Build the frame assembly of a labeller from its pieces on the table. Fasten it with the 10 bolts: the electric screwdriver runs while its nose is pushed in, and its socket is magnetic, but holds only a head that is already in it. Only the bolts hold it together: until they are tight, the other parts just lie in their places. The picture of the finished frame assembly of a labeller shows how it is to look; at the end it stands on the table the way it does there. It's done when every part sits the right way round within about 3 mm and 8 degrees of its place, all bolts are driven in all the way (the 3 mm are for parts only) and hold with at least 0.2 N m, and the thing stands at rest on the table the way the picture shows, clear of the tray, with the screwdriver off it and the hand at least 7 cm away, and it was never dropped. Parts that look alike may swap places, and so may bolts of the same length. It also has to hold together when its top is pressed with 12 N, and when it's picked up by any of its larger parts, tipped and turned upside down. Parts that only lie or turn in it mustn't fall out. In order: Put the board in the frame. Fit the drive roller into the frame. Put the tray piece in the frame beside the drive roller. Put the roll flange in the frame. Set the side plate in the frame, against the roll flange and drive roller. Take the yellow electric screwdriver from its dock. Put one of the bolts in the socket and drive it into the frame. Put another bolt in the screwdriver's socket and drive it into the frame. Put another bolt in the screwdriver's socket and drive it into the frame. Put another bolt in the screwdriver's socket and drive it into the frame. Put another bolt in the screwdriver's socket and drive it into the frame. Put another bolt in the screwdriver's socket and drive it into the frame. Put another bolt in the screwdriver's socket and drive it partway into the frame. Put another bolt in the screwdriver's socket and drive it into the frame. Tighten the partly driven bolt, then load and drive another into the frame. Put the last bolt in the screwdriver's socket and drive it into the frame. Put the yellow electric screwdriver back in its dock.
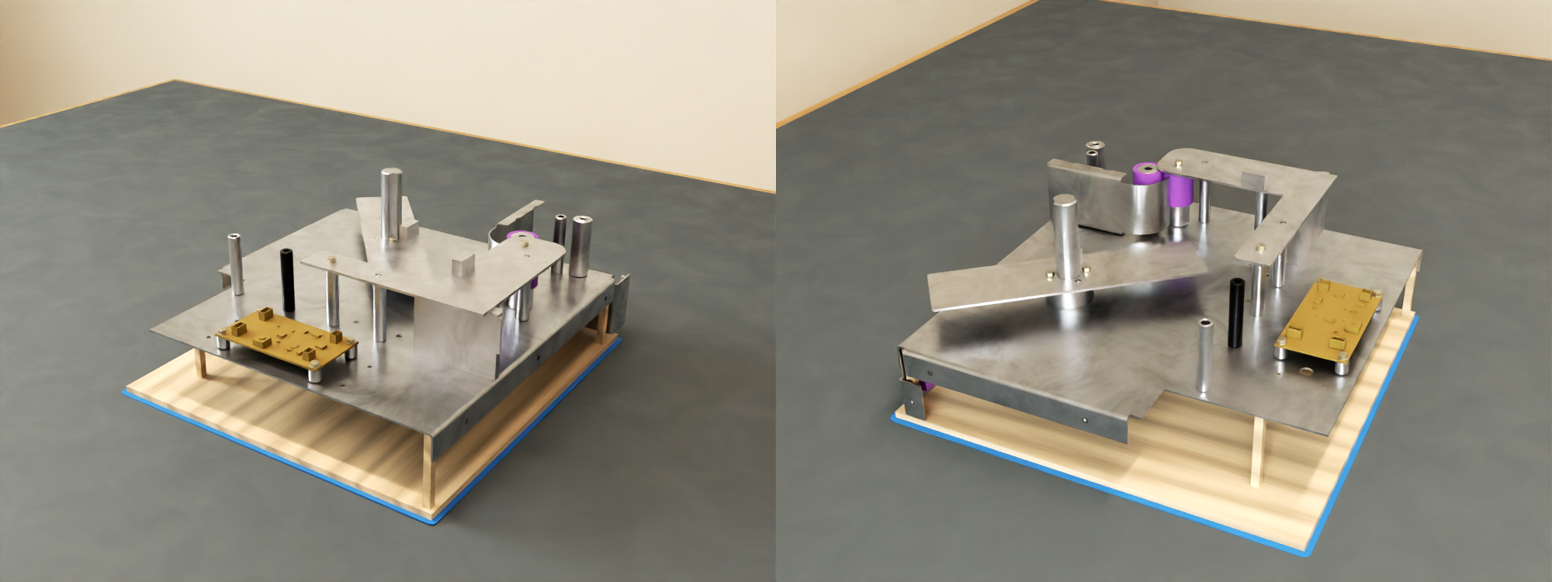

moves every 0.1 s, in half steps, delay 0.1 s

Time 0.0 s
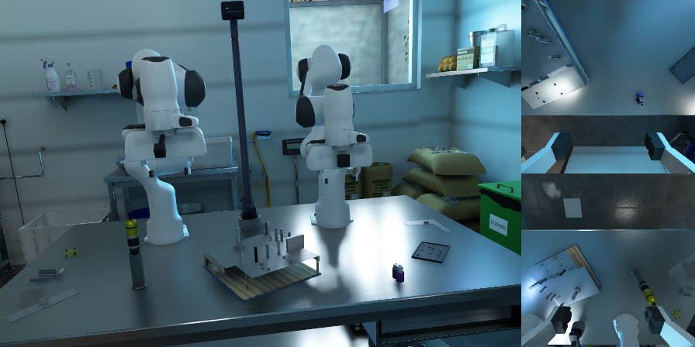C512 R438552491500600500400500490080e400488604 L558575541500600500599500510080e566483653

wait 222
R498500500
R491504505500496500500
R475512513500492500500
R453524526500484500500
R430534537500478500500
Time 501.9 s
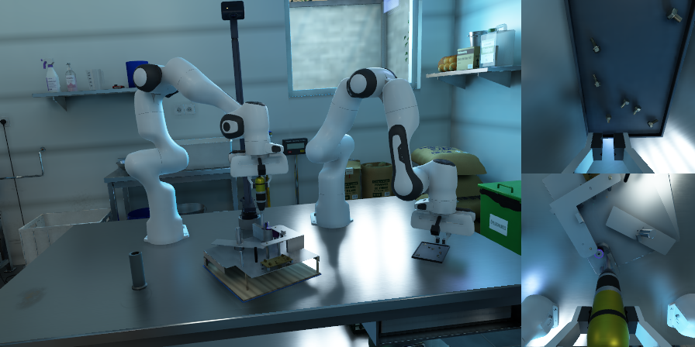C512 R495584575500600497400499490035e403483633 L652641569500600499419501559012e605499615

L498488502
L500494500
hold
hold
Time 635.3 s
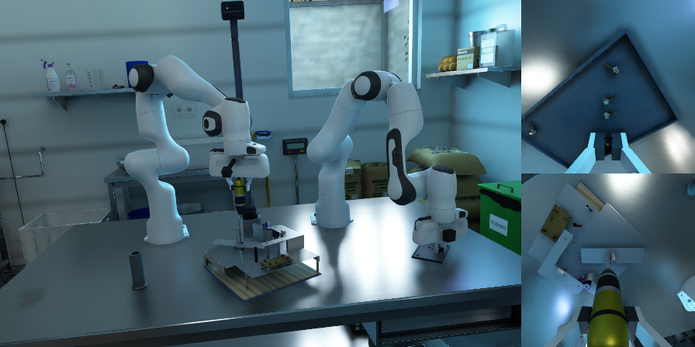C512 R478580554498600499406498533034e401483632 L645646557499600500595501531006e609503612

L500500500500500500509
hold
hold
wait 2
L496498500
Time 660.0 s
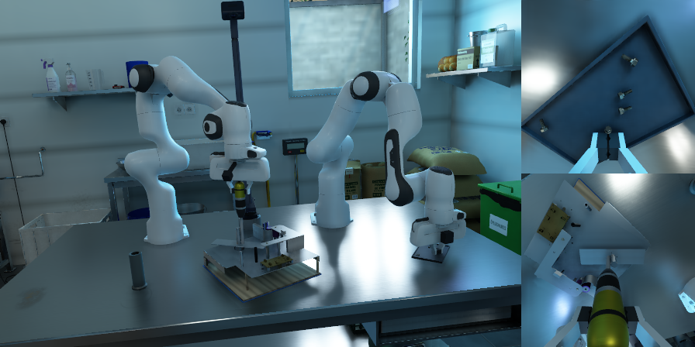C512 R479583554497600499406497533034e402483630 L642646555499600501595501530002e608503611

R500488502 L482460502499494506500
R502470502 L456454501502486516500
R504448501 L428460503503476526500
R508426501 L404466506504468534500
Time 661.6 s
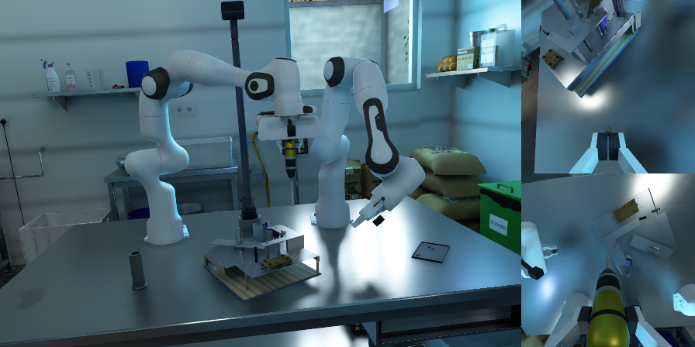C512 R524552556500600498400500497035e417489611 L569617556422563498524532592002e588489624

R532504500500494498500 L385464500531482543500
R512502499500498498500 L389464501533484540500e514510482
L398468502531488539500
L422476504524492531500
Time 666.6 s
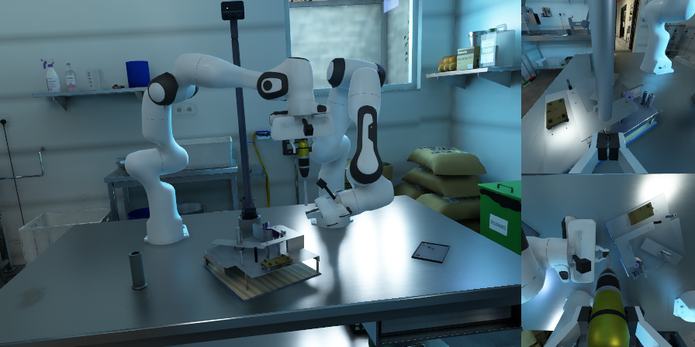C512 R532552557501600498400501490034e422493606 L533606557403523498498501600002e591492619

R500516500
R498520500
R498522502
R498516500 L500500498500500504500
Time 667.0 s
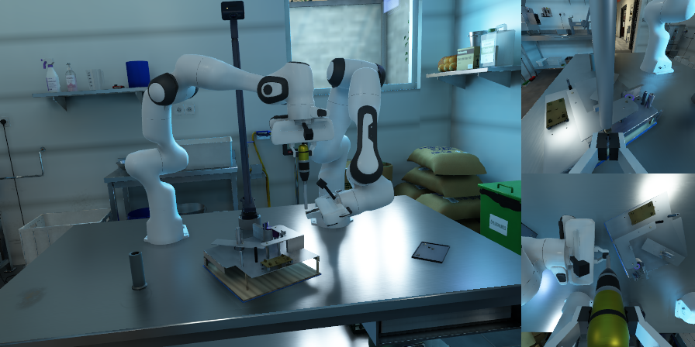C512 R532556557501600498400501490034e422493606 L533606557403523498498501600002e591492619

R500514500 L498500500499500512500
R500510498 L498500500500500520500
R500510500 L496496500499500526500
R498508500 L498494500499500528500
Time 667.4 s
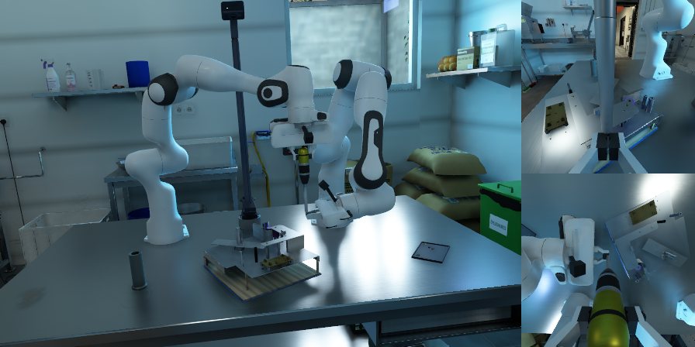C512 R532558557501600498400501490034e422493606 L533607557401513498498500600002e596495616

R498512500 L498494500501500522500
R500514498 L498496498499500512500
R500514498
R500514500 L500496500500500502500
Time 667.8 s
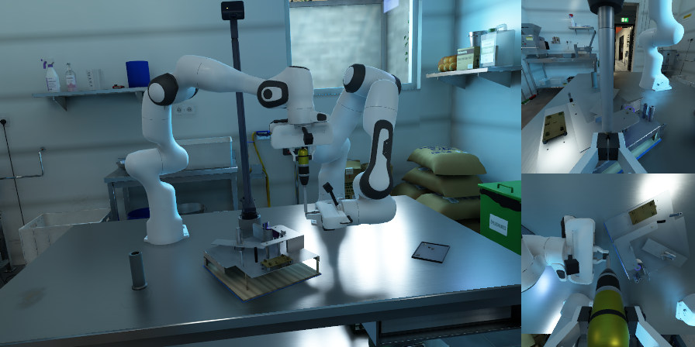C512 R532559557501600498400501490034e423493606 L533606556400501498498501600002e604501612

hold
R500508500
R500504500
R500502500
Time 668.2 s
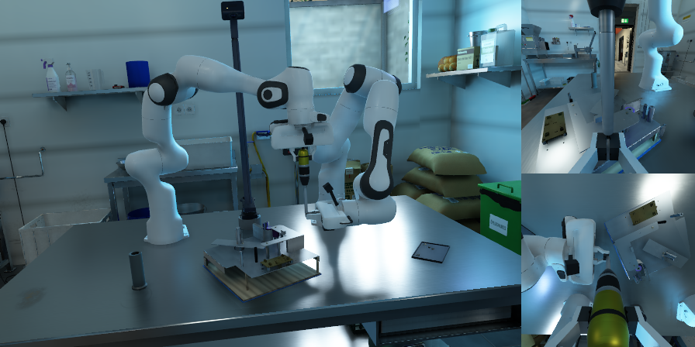C512 R532559557501600498400501490035e422493606 L532606556400500498498500600003e604501611

R500502502
R500500504
hold
R500504502
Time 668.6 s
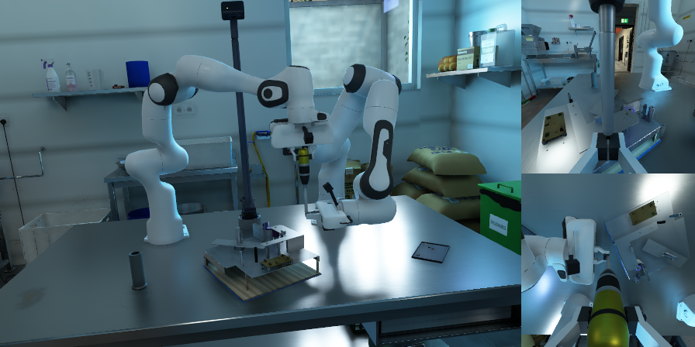C512 R532558557501600497400501490035e423493606 L532606557400500498498501600002e604501612

hold
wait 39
R500502502
R500500502
R500500502 L500500500500500502509
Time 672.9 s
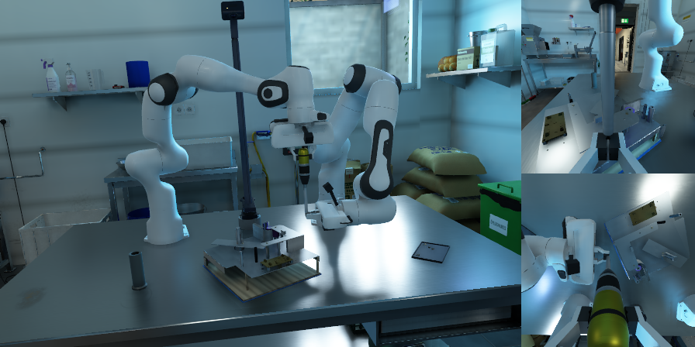C512 R532558557501600497400501490035e423493606 L532606556400500498498501600002e604501612

hold
hold
R500498500
hold
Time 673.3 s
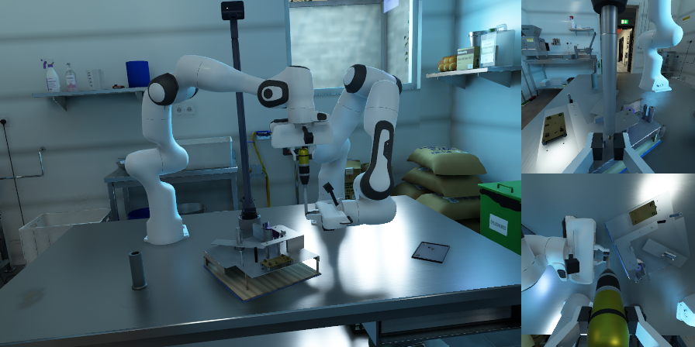C512 R532558557501600498400501490035e423493606 L532606556400499498498500600011e604501611

hold
R500496500
R500494500
R500488500
R500478500
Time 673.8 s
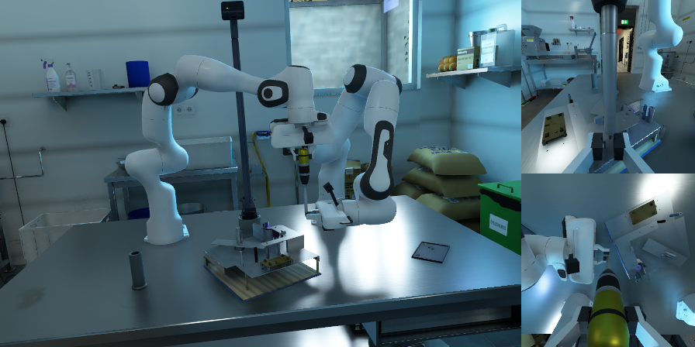C512 R532558557501600498400501490035e423493606 L532606556400499498498500600011e604501611

R500470500
R502464500
R502466500
R500476502
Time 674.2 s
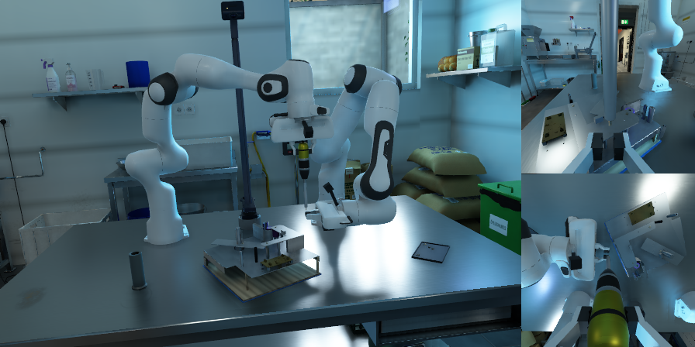C512 R532553557501600498400501490035e422493606 L532606556400499498498500600011e604501611

R500488502
R500494500
hold
hold
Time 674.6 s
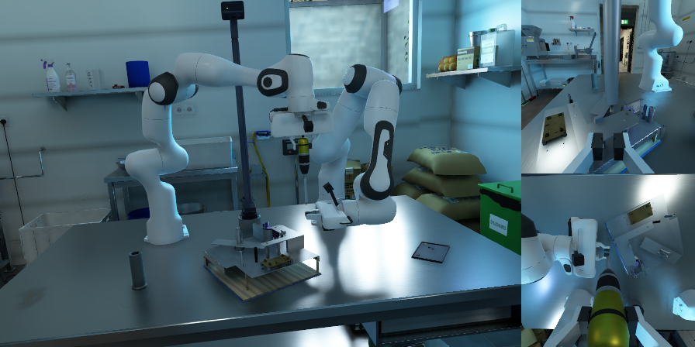C512 R532550557501600498400501490035e422493607 L532606556400499498498500600011e604501611

hold
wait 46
R498498500 L502500500500500498505
R488502499 L510502499503500496500
R472504499 L522506501507498491500
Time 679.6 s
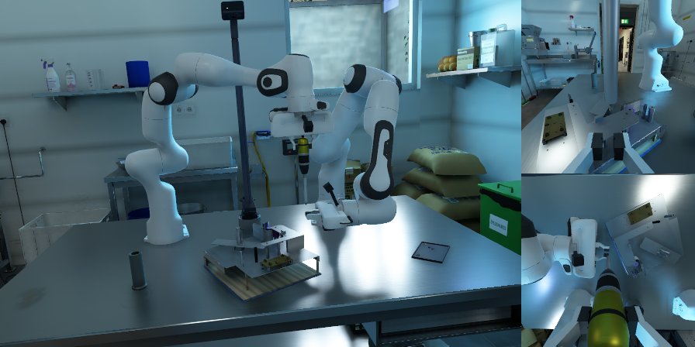C512 R532550557501600498400501490035e422493607 L533606556400500498498500600012e604501611

R444510501500500498500 L549514502514498480497
R420514504 L573522505520498469500
R400514504498500498500 L593528505525496461500
R390514503 L601530506529494456500
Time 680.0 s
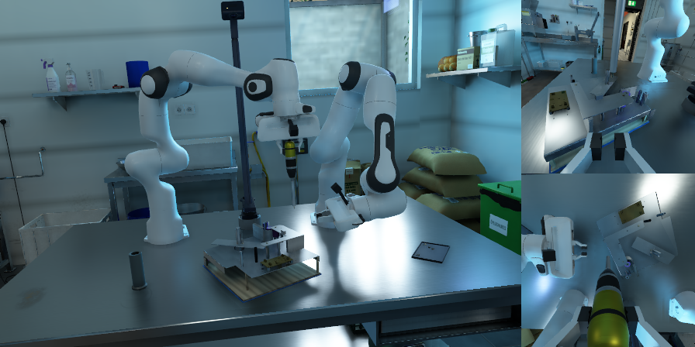C512 R519553557503600498401503490035e415488614 L545610557401517497495489599013e600497616

R383516502 L607528505529492454500
R383522500 L610526507529490454500
R387522502498500500500 L607526505527486454500
R390522503 L605528503525484455500
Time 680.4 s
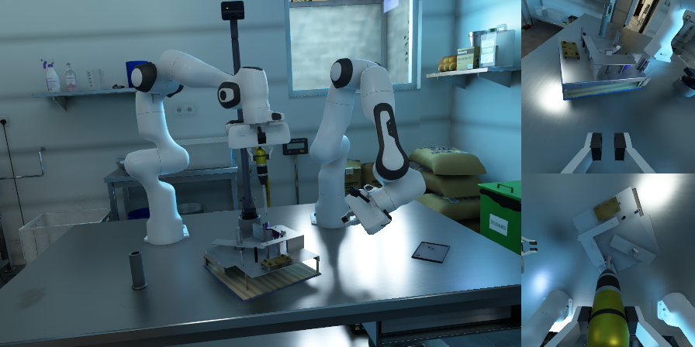C512 R495557558504600497401503490035e403483631 L567615559412547498482471594013e594491622

R396520503 L605530503525484455500
R403522502500502500500 L607530505523482455500
R428530501 L607528505520480453500
R452542500 L607528505518478453500
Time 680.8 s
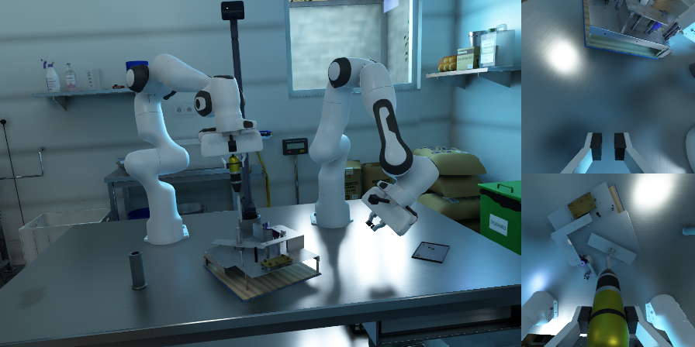C512 R473562558505600496401505490035e393484646 L590621560431573498460464584013e592490625

R478554499 L607528505518476453500
R496554499 L610526507516474454500
R502542500 L611524505513474454500
R500522500 L611522503511474454500e522508495
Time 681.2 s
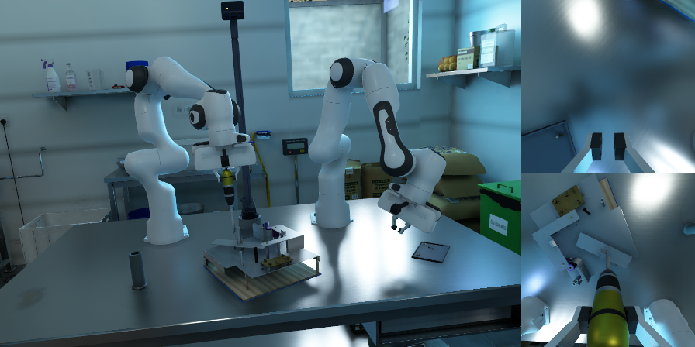C512 R469574558504600496401504491035e393484646 L613627561458591499435471570013e592490625

R500508500 L609524503508472453500
L603526503507472455500
L585532504506478463500
L567534504502484469500
